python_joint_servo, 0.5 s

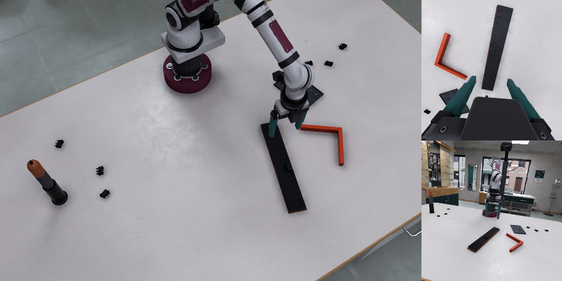R joints -12 34 90 -18 66 5, 429 94 147, -2 1 -100, -20 -98 0, 72. Camera 888 -409 1184, -44 25 -86, 50 86 -1
arm.servo_j([-0.213, 0.594, 1.570, -0.313, 1.155, 0.093])
arm.gripper.move(0.072)

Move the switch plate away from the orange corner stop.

arm.servo_j([-0.184, 0.824, 1.509, -0.250, 0.937, 0.222])
